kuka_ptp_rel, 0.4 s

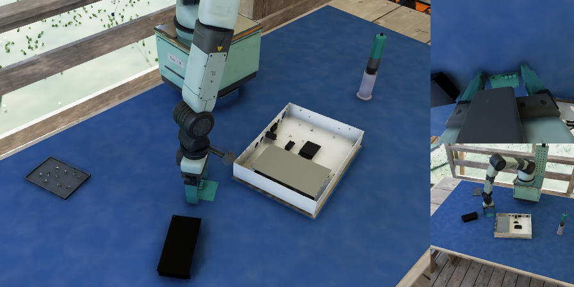R joints 29 58 -16 115 -118 -16 -135, 300 -309 13, 0 0 -100, -58 81 0, 80. Camera 876 -760 830, -55 49 -68, 67 74 0

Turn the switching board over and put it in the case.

PTP_REL {A1 -4.23, A2 -0.34, A3 -1.84, A4 -0.49, A5 -0.65, A6 -1.80, A7 4.02}
